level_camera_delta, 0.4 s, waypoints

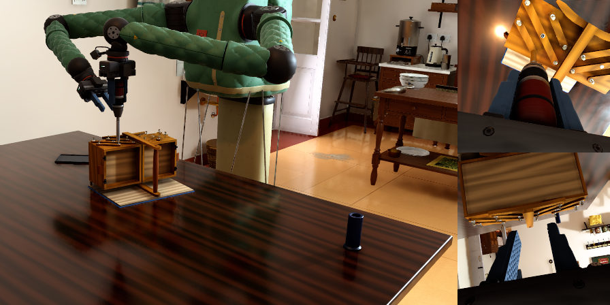R -416 394 1924, 61 56 -57, 68 0 73, 33. L -335 322 1704, 0 100 0, 60 0 80, 35. Camera 631, 1 27 96, 100 -5 0

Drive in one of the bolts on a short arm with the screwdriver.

R500500500500500500500 L502502500500500500490
